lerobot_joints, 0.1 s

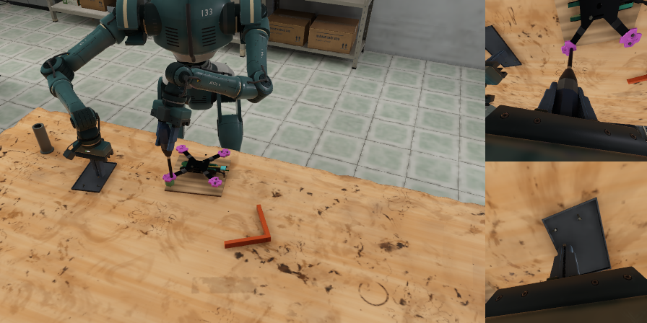R joints 56 50 -66 88 -111 86 52, 494 -298 27, 1 2 -100, -31 -95 -2, 2. L joints 64 2 -53 81 43 -93 23, 556 -59 186, 36 -26 -90, 58 82 0, 34. Torso joints 358. Base. Camera 1518 139 905, -77 3 -63, 3 100 0
{"right_j1.pos": 56.0, "right_j2.pos": 49.7, "right_j3.pos": -65.5, "right_j4.pos": 87.8, "right_j5.pos": -110.9, "right_j6.pos": 85.7, "right_j7.pos": 52.3, "right_grip.pos": 2, "left_j1.pos": 64.0, "left_j2.pos": 2.1, "left_j3.pos": -53.0, "left_j4.pos": 80.7, "left_j5.pos": 43.1, "left_j6.pos": -92.7, "left_j7.pos": 22.9, "left_grip.pos": 31, "t1.pos": 358.1, "forward.pos": 0.0, "left.pos": 0.0, "turn_left.pos": 0.0}

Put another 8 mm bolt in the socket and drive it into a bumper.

{"right_j1.pos": 54.2, "right_j2.pos": 54.5, "right_j3.pos": -63.1, "right_j4.pos": 93.8, "right_j5.pos": -109.1, "right_j6.pos": 80.1, "right_j7.pos": 47.1, "right_grip.pos": 0, "left_j1.pos": 65.2, "left_j2.pos": 0.0, "left_j3.pos": -56.5, "left_j4.pos": 80.9, "left_j5.pos": 39.6, "left_j6.pos": -94.6, "left_j7.pos": 24.7, "left_grip.pos": 0, "t1.pos": 357.9, "forward.pos": 0.0, "left.pos": -0.1, "turn_left.pos": 0.0}
